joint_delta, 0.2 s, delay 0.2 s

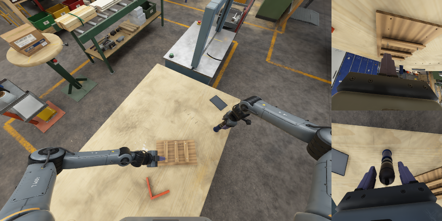R joints 78 52 -114 74 -56 1 40, 493 -433 154, 0 -1 -100, -96 26 0, 62. L joints 46 42 -109 107 -12 -15 37, 256 21 98, 3 -66 -76, 100 3 1, 0. Torso joints 578. Base. Head 0 64. Camera 222 0 930, 44 0 -90, 0 -100 0

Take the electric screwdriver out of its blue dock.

R476486500476523500494500 B500500500 E501500
